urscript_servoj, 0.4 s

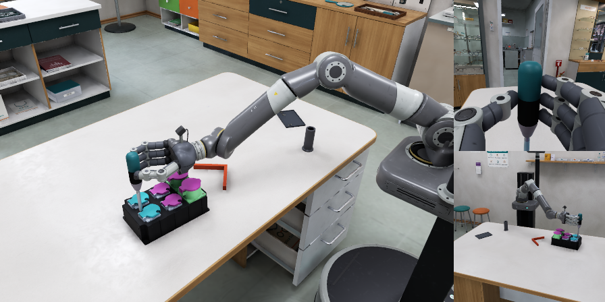R joints -31 60 20 73 120 49 -84, 639 718 244, 31 95 0, 95 -31 0, 29, tips 0 -28 175, 30 25 178, 0 25 178, -30 25 177. Torso joints 680. Base. Camera -129 1197 915, 55 -61 -57, -74 -67 1
servoj([-0.5392, 1.0507, 0.3436, 1.2751, 2.0891, 0.8625, -1.4621])
rq_move(206)
set_thumb([0.000, -0.028, 0.175])
set_index([0.030, 0.025, 0.178])
set_middle([0.000, 0.025, 0.178])
set_ring([-0.030, 0.025, 0.177])
set_torso([0.680])
set_base([0.000, 0.000, 0.0000])

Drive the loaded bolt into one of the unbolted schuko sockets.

servoj([-0.5403, 1.0520, 0.3433, 1.2781, 2.0925, 0.8674, -1.4694])
rq_move(230)
set_thumb([0.000, -0.004, 0.167])
set_index([0.030, 0.011, 0.173])
set_middle([0.000, 0.011, 0.173])
set_ring([-0.030, 0.013, 0.173])
set_base([0.000, 0.000, 0.0001])
